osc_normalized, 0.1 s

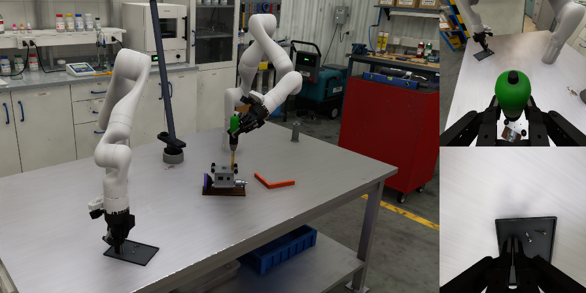R 529 -560 28, 0 0 -100, -46 89 0, 2. L 431 2 278, -21 -80 -57, -97 25 1, 34. Camera 1560 -1043 804, -71 61 -36, 64 77 4

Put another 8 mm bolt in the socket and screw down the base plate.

[0.000, 0.000, 0.000, 0.000, 0.000, 0.000, 1.00, 0.000, 0.000, 0.000, 0.000, 0.000, 0.000, 0.99]
